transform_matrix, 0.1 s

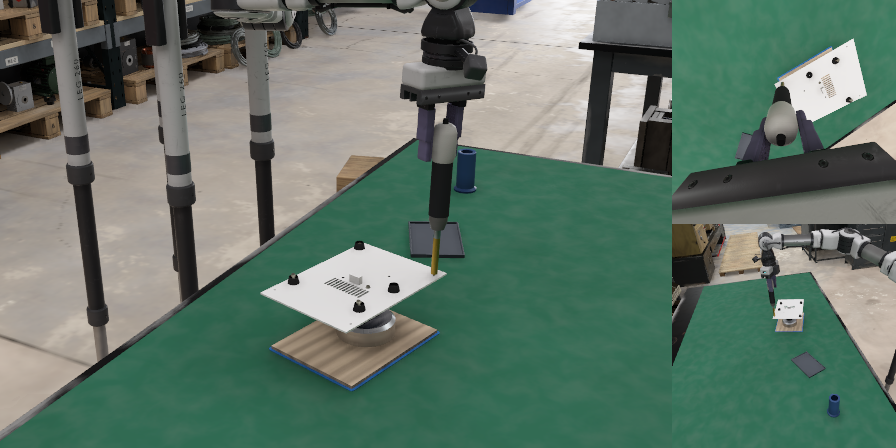R 749 -371 284, -3 -6 -100, -50 -86 7, 34. Base. Camera 1157 -1436 670, -43 81 -40, 88 47 -1
matrix: 0.866 -0.499 -0.026 0.749 -0.500 -0.864 -0.061 -0.371 0.008 0.066 -0.998 0.284; gripper: 0.034
base: 0.000 0.000 0.000

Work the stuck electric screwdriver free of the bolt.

matrix: 0.865 -0.500 -0.042 0.749 -0.502 -0.863 -0.060 -0.372 -0.007 0.073 -0.997 0.283; gripper: 0.001
